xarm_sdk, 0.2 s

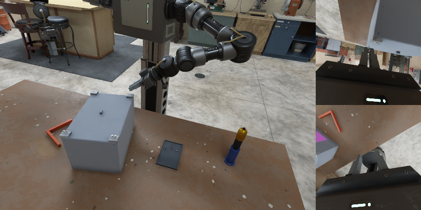R 469 -332 284, 11 21 -97, -19 -96 -23, 39. L 453 196 230, 36 -73 -59, 90 43 1, 6. Base. Camera 1058 660 678, -72 -38 -58, -50 87 5
right.set_servo_cartesian([469.1, -332.4, 284.0, -167.0, -3.5, -12.1])
right.set_gripper_position(304)
left.set_servo_cartesian([453.1, 196.4, 229.6, 178.8, 53.9, 114.6])
left.set_gripper_position(47)
base.move(0.0, 0.0, 0.0)

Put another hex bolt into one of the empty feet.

right.set_servo_cartesian([469.2, -332.5, 283.9, -166.9, -3.5, -12.1])
left.set_servo_cartesian([458.1, 199.0, 228.4, 178.8, 53.9, 114.6])
left.set_gripper_position(1)
base.move(-0.1, 0.0, 0.0)
